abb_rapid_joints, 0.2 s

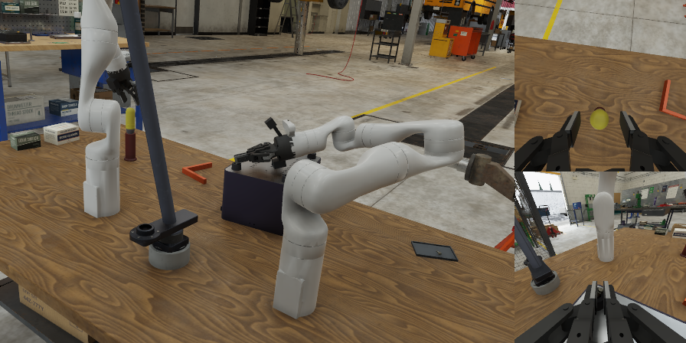R joints -20 84 -78 96 6 58 91, 318 26 191, -68 68 -28, 72 69 -8, 8. L joints -38 11 19 117 -42 39 77, 406 618 239, 49 8 -87, 16 -99 0, 57. Camera -730 -706 627, 79 51 -35, 57 -82 10
T_ROB_R: MoveAbsJ [-19.8,83.6,-77.8,96.1,5.8,58.2,90.6], vmax, fine, tool0;
T_ROB_R: g_MoveTo 8.2;
T_ROB_L: MoveAbsJ [-37.8,11.0,19.0,117.2,-42.4,38.7,77.4], vmax, fine, tool0;
T_ROB_L: g_MoveTo 56.6;

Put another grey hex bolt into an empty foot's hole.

T_ROB_R: MoveAbsJ [-19.8,83.3,-77.8,96.3,5.9,57.8,90.4], vmax, fine, tool0;
T_ROB_R: g_MoveTo 0.0;
